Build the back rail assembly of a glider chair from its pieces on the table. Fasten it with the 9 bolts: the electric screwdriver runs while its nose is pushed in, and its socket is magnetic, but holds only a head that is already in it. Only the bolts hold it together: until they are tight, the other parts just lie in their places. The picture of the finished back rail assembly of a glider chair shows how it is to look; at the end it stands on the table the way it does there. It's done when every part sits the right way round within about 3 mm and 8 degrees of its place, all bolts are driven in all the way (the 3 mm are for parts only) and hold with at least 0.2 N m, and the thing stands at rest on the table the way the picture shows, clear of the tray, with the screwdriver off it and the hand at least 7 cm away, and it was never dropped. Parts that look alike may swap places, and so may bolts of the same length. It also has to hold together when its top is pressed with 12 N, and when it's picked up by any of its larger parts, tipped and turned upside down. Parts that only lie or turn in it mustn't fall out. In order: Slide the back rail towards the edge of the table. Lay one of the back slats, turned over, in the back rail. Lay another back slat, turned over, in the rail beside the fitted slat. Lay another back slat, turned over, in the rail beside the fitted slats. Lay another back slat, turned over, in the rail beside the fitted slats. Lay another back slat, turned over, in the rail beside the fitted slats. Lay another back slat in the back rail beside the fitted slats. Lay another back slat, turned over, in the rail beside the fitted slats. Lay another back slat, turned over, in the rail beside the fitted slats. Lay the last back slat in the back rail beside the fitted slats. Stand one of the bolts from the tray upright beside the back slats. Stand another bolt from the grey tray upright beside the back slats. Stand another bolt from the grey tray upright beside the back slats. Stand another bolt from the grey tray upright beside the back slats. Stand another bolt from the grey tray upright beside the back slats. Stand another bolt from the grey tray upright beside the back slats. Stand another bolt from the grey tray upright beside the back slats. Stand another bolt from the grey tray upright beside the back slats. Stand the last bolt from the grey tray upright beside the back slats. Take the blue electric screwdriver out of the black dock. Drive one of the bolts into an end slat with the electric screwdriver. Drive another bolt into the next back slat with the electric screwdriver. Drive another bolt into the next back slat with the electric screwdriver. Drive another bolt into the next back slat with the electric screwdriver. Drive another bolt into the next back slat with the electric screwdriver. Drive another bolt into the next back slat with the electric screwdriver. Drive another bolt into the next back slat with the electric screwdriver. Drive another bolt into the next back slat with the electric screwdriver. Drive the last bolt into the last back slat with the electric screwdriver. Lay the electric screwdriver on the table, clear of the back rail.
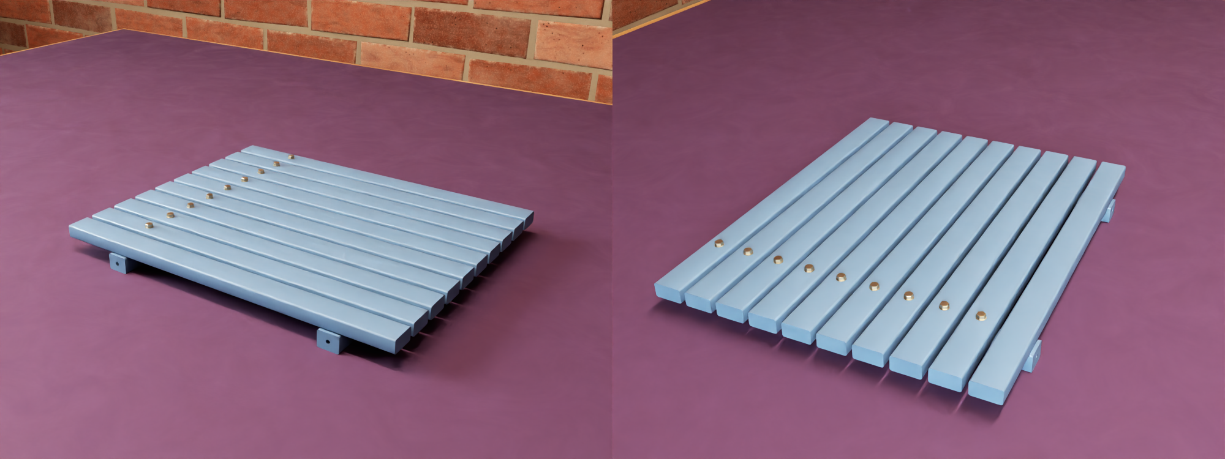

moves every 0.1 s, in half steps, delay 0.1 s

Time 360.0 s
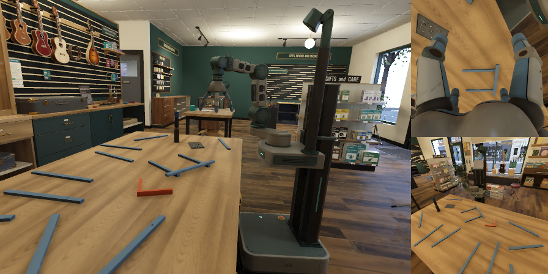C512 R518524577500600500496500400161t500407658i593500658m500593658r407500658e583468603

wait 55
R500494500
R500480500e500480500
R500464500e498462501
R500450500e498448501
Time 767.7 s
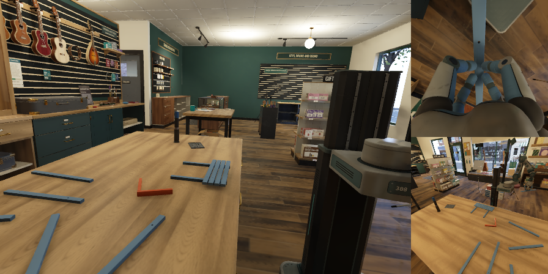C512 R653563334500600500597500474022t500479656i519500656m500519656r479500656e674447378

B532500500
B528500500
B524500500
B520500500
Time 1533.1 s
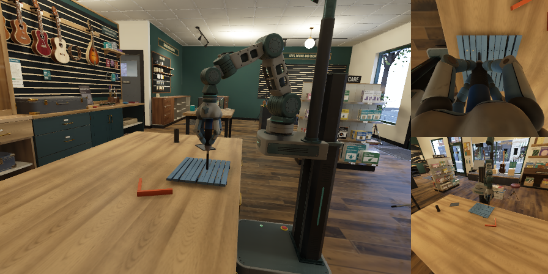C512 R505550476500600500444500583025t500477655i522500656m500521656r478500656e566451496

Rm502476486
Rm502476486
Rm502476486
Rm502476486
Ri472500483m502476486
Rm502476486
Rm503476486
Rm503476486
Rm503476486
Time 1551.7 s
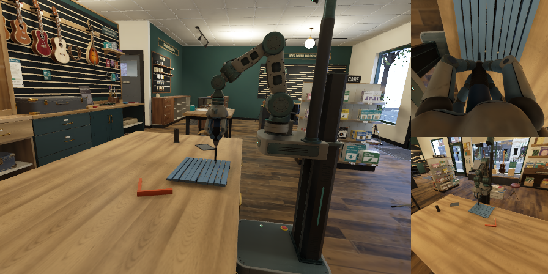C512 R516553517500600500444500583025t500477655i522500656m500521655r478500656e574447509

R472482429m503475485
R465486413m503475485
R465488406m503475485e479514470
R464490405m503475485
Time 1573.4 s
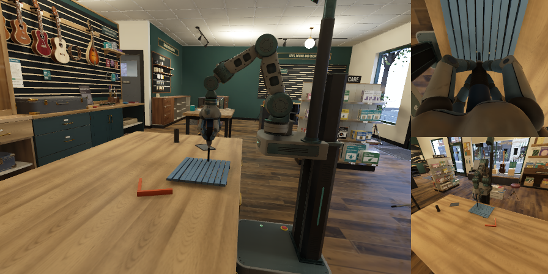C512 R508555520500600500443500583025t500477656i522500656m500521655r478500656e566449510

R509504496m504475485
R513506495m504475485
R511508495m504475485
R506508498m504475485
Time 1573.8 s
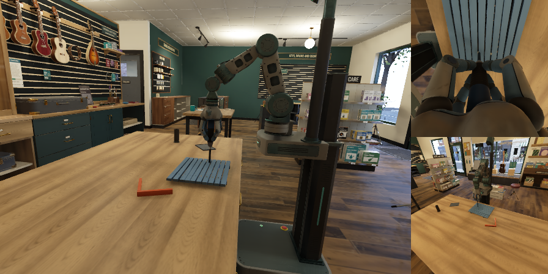C512 R510557519499600500444499583025t500477656i522500656m500521655r478500656e567449510

R502506499m504475485
R500506500m504475485
R500510500m504475485
R500510500m504475485
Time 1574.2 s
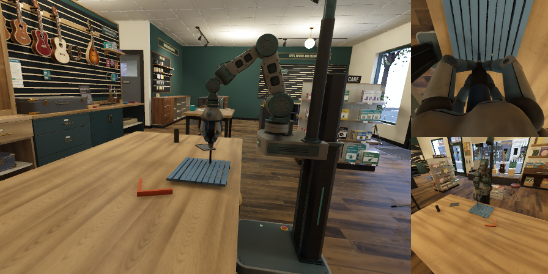C512 R510558519499600500444499583025t500477656i521500656m500521655r478500656e566449510

R503508501m504475485
R503508501t501514494m504475485
Ri472499483m504475485
Rm504475485
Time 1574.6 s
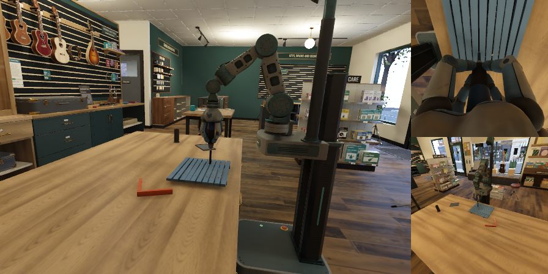C512 R510559519499600500443499582025t500477656i522500656m500521655r478500656e566449510

Rt501514493m504475485
R500504500500500500500t501514493m504475485
Rt501514493m504475485
Rt501514493m504475485
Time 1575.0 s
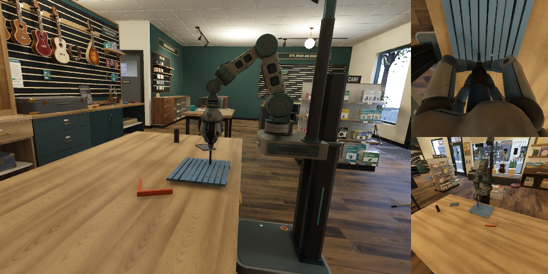C512 R510559519499600500443500582025t500477656i522500656m500521655r478500656e566449510

Rm504475485
R501502502t501514493i472500482m504475485
R500498500m504475485
R500490500m504475485
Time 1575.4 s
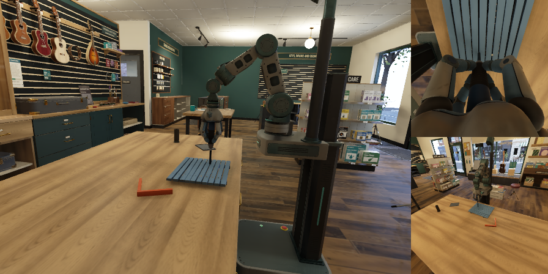C512 R510558519499600500443500582025t500477656i522500656m500521655r478500656e566449510

R500478500m504475485
R498468494m504475485
R491468478m504475485
R481474456m504475485
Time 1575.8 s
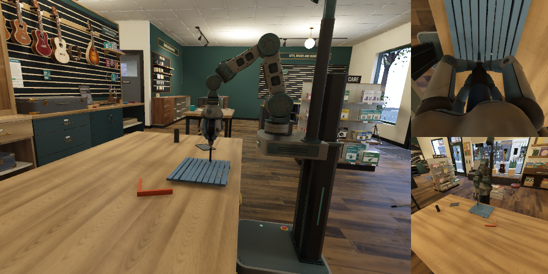C512 R508552515499600500444499583025t500477656i522500656m500521655r478500656e569448509

R473482431m504475485
R467486416m504475485
R462488410m504475485
R459488409m504475485
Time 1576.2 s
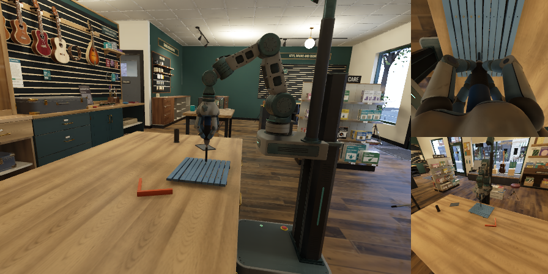C512 R502550500500600500443499582025t500477656i522500656m500521655r478500656e565450505

R459490409m504475485
R461492414m504475485
R467496427498500501500m504475485
R474502448m504475485
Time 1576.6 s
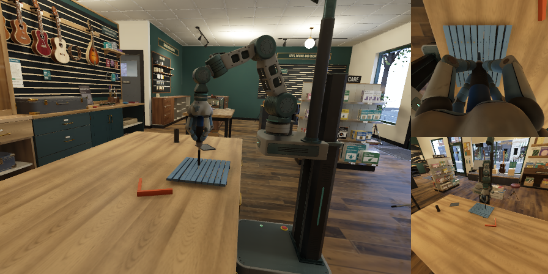C512 R494549482500600501444499583025t500477656i522500656m500521655r478500656e558453498

R485506474m504475485
R495506493m504475485
Rm504475485
Rm504475485
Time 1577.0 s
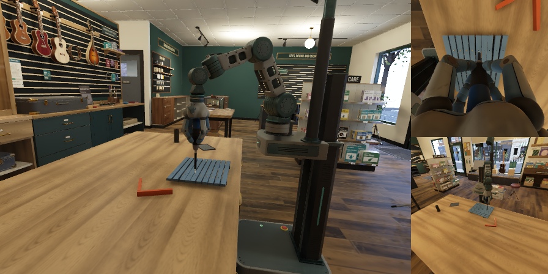C512 R492550478499600500444500583025t500477656i522500656m500521655r478500656e555455497

Rm504475485
Rm504475485
Rm504475485
Rm504475485
Rm504475485
Rm504475485
Rm504475485
Rm504475485
Rm504475485
Rm504475485
Rm504475485
Rm504475485
Rm504475485
Rm504475485
Rm504475485
Rm504475485
Rm504475485
Rm504475485
R502500499m504475485
R502502499m504475485e502506495
R502506499m504475485
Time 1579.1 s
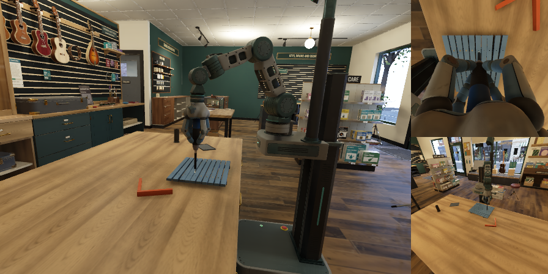C512 R492550478499600500444500583025t500477656i522500656m500521655r478500656e556455497

R504508498m504475485
R502510499m504475485
R502508499m504475485
Rm504475485
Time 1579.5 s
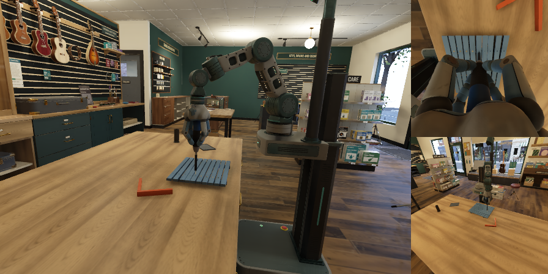C512 R492553478499600500444500583025t500477656i522500656m500521655r478500656e555456496

R502500499m504475485
R500498500m504475485
Rm504475485
Rm504475485
Rm504475485
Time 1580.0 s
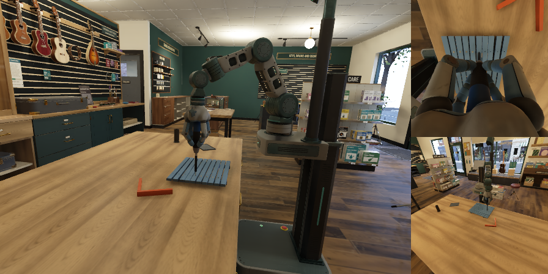C512 R493553478499600500444500583025t500477656i522500656m500521655r478500656e555456496

Rm504475485
Rm504475485
Rm504475485
Rm504475485
Rm504475485
R500502500m504475485
R500504500m504475485
R503504501m504475485
R503502501m504475485
Rm504475485
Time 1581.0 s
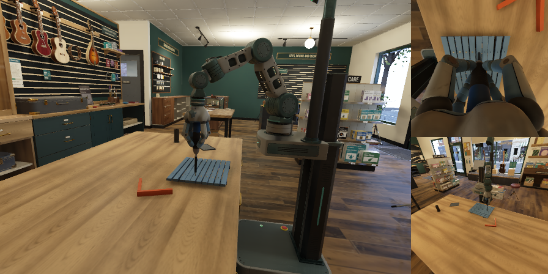C512 R493554478499600500444500583025t500477656i522500656m500521655r478500656e555456496

Rm504475485
Rm504475485
Rm504475485
Rm504475485
Rm504475485
Rm504475485
Rm504475485
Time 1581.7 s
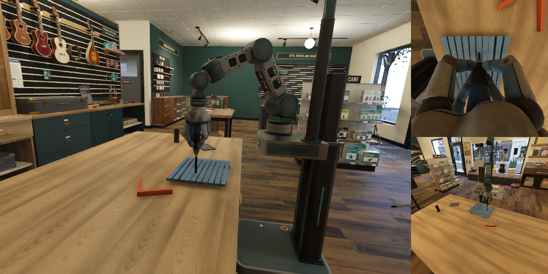C512 R493554478499600500444500583025t500477656i522500656m500521655r478500656e555456496

R500500500m504475485
R500502500m504475485
R500502500m504475485
R500502500m504475485
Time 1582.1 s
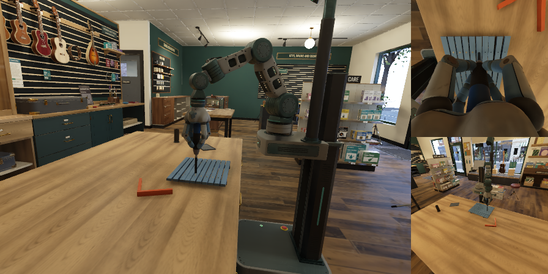C512 R493555478499600500444500583025t500477656i522500656m500521655r478500656e555456496

R500504500m504475485
R501504502m504475485
R501502502m504475485
R500500500m504475485
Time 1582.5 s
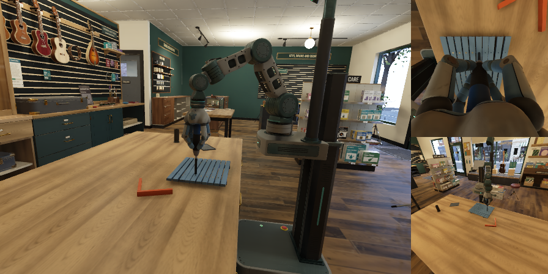C512 R493556478499600500444500583025t500477656i522500656m500521655r478500656e554457496

R498500501m504475485
R498502501m504475485
Rt501514493m504475485
R501502502t501514493m504475485
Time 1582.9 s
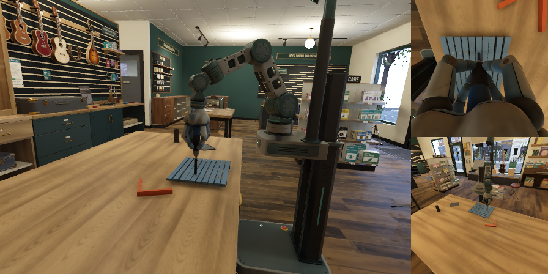C512 R493556478499600500444500583025t500477655i522500656m500521655r478500656e554457496

R504502500t501514493m504475485
Rt501514493m504475485
Rt501514493i472500483m504475485
Rt501514493m504475485
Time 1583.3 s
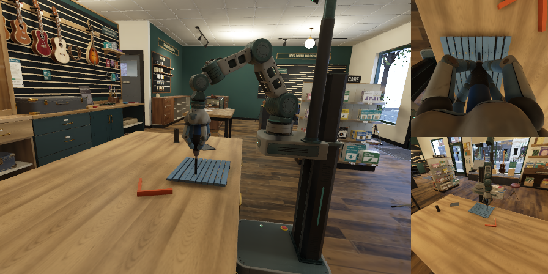C512 R493557478499600500444500583025t500477655i522500656m500521655r478500656e554457496

R500504500t501514493m504475485
Rt501514493m504475485
R500506500t501514493m504475485
R500508500t501514493m504475485
R500508500t501514493m504475485
R500508500t501514493m504475485
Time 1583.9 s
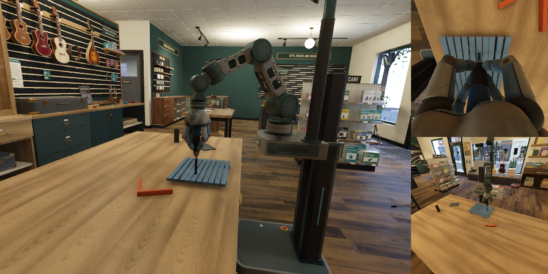C512 R493557478499600500444500583025t500477655i522500656m500521655r478500656e554457496

Rt501514493m504475485
Rt501514493m504475485
R500508500t501514493m504475485
Rt501514493m504475485
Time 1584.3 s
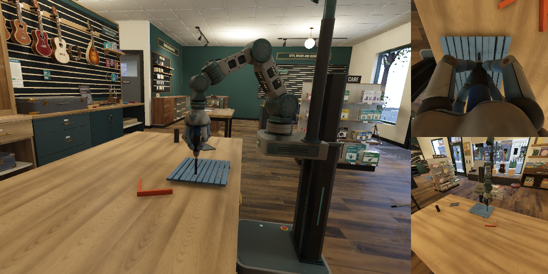C512 R493557478499600500444500583025t500477655i522500656m500521655r478500656e554457496

Rt501514493m504475485
Rt501514493m504475485
Rt501514493m504475485
Rt501514493m504475485
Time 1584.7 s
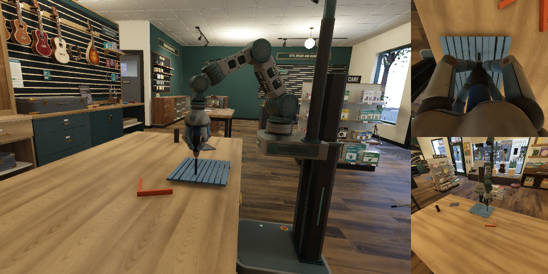C512 R493558478499600500444500583025t500477655i522500656m500521655r478500656e554457496

Rt501514493m504475485
Rt501514493m504475485
R500508500t501514493m504475485
Rt501514493m504475485
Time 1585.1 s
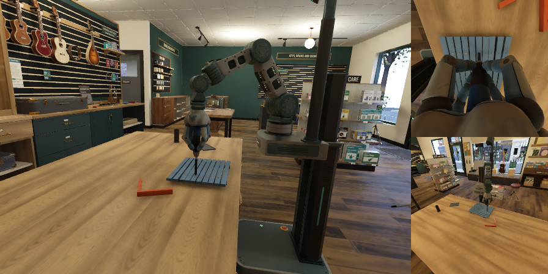C512 R493558478499600500444500583025t500477655i522500656m500521655r478500656e554457495

Rt501514493m504475485
Rt501514493m504475485
Rt501514493m504475485
Rt501514493m504475485
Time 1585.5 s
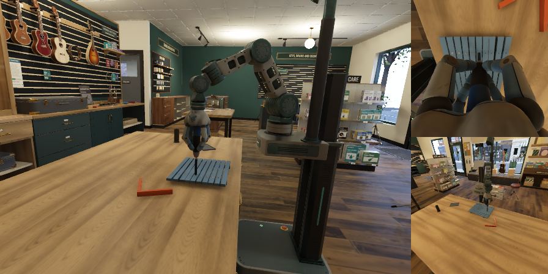C512 R493558478499600500444500583025t500477655i522500656m500521655r478500656e554457495

R500508500t501514493m504475485
Rt501514493m504475485
Rt501514493m504475485
Rt501514493m504475485
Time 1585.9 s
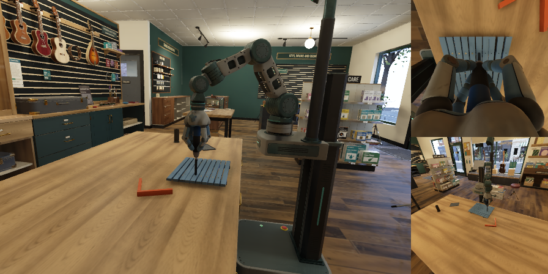C512 R493558478499600500444500583025t500477655i522500656m500521655r478500656e553457495

Rt501514493m504475485
Rt501514493m504475485
Rt501514493m504475485
Rt501514493m504475485
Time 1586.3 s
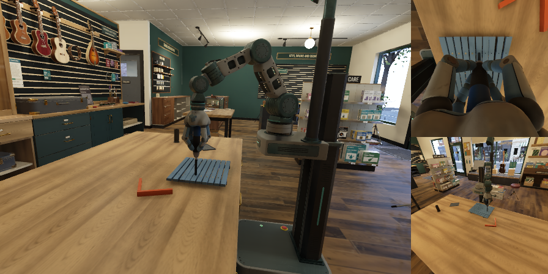C512 R493558478499600500444500583025t500477655i522500656m500521655r478500656e553457495

Rt501514493m504475485
Rt501514493m504475485
R500508500t501514493m504475485
Rt501514493m504475485
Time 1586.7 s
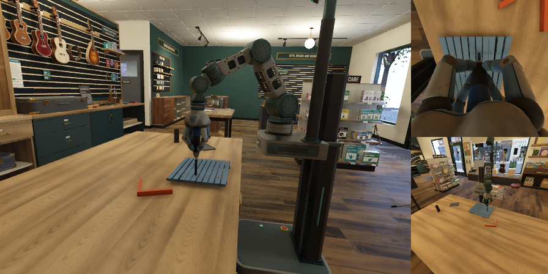C512 R493558478499600500444500583025t500477655i522500656m500521655r478500656e553457495

Rt501514493m504475485
R503506501t501514493m504475485
Rt501514493m504475485
Rt501514493m504475485
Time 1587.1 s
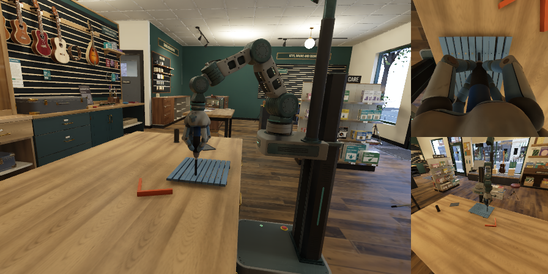C512 R493558478499600500444500583025t500477655i522500656m500521655r478500656e554457495

Rt501514493m504475484
Rt501514493m504475484
Rt501514493m504475485
R501508502t501514493m504475485
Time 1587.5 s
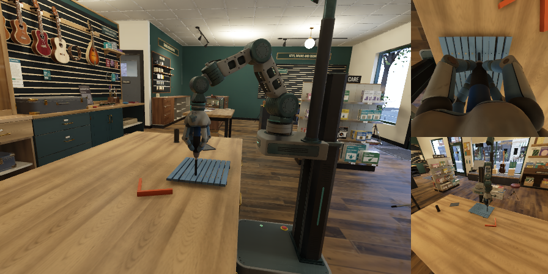C512 R493558478499600500444500583025t500477655i522500656m500521655r478500656e554457495

Rt501514493m504475485
Rt501514493m504475485
R500506500t501514493m504475485
Rt501514493m504475485
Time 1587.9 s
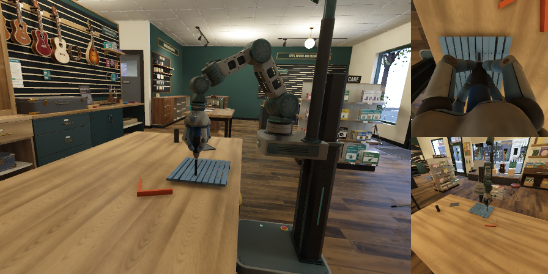C512 R493559478499600499443500583025t500477655i522500656m500521655r478500656e553457496

R500508500t501514493m504475485
Rt501514493m504475485
Rt501514493m504475485
Rt501514493m504475485
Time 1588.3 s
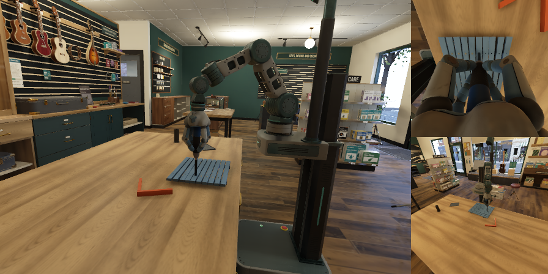C512 R493559478499600500443500583025t500477655i522500656m500521655r478500656e553457495

Rt501514493m504475485
Rt501514493m504475485
Rt501514493m504475485
R500508500t501514493m504475485
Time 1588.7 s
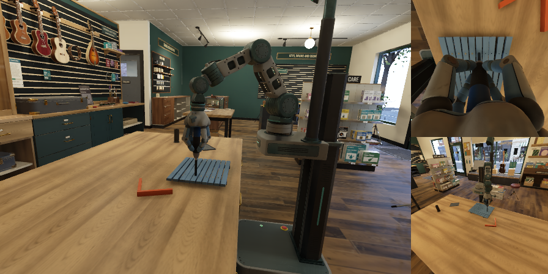C512 R493559478499600500443500582025t500477655i522500656m500521655r478500656e553457495

Rt501514493i473500484m504475485
Rt501514493m504475485
Rt501514493i472500483m504475485
Rt501514493m504475485
Rt501514493m504475485
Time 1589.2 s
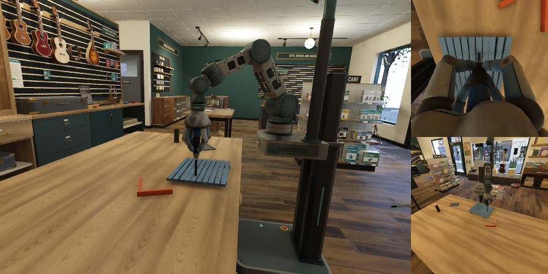C512 R493559478499600500443500582025t500477655i522500656m500521655r478500656e553458495

Rt501514493m504475485
R501506502t501514493m504475485
R503502501t501514493m504475485
R503498501t501514493i473500483m504475485
R500490500t501514493m504475485
R501482506t501514493m504475485
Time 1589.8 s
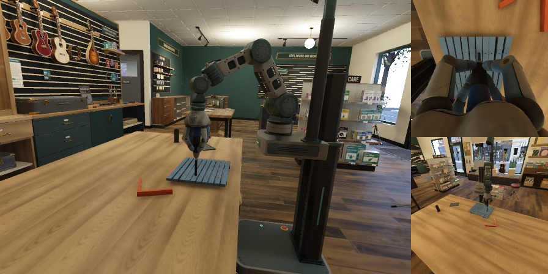C512 R493558478499600500444500583025t500477655i522500656m500521655r478500656e554457496

R503474516t501514493i471500482m504475485
R507472536t501514493m504475485
R511482561t501514493m504475485
R513490581t501514493m504475485
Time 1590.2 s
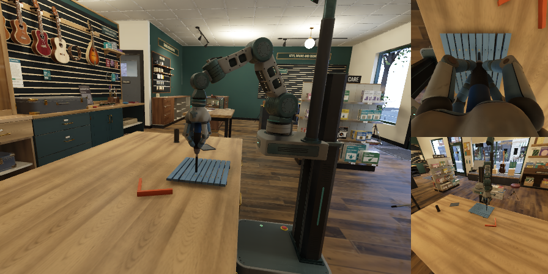C512 R494554483499600500443500582025t500477655i522500656m500521655r478500656e557454499

R518492593t501514493m504475485
R521492595t501514493m504475485
R521494595t501514493m504475485
R520494594t501514493m504475485
